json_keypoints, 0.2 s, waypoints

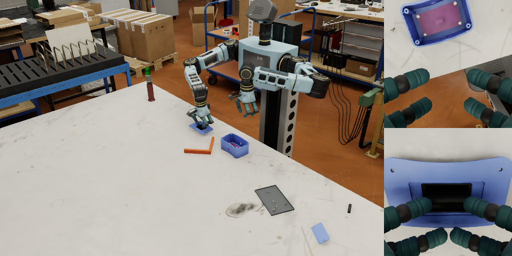R 476 -31 14, -8 1 -100, -3 -100 0, 29, tips 19 -23 109, 19 23 109, -19 10 107, -19 -8 106. L 428 236 167, 0 0 -100, -34 -94 0, 36, tips 19 26 110, 19 -26 110, -19 -25 110, -19 26 110. Base. Camera 1436 1199 929, -50 -70 -51, -79 61 -6
{"right": {"points": [485.7, -32.1, 133.3, 476.7, -6.8, 13.7, 475.0, -56.1, 13.6], "thumb": [18.5, -22.8, 108.7], "index": [18.6, 22.8, 109.1], "middle": [-18.6, 9.6, 106.8], "ring": [-18.6, -8.3, 106.3]}, "left": {"points": [427.7, 235.8, 287.0, 418.3, 210.0, 166.9, 437.1, 262.2, 167.0], "thumb": [18.6, 26.0, 110.4], "index": [18.6, -25.7, 110.0], "middle": [-18.6, -25.3, 109.8], "ring": [-18.6, 25.6, 110.1]}, "base": [0.0, 0.0, 0.000]}

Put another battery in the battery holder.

{"right": {"points": [487.5, -31.9, 131.6, 476.9, -14.1, 12.1, 475.8, -49.1, 12.1], "thumb": [18.5, -21.7, 107.9], "index": [18.6, 18.2, 107.1], "middle": [-18.6, 10.1, 106.3], "ring": [-18.6, -8.9, 106.1]}, "left": {"points": [427.5, 235.4, 287.1, 418.1, 209.3, 167.0, 437.1, 262.2, 167.2], "thumb": [18.6, 25.9, 110.1], "index": [18.6, -26.4, 110.8], "middle": [-18.6, -24.7, 109.4], "ring": [-18.6, 25.5, 110.3]}, "base": [0.1, 0.1, 0.000]}
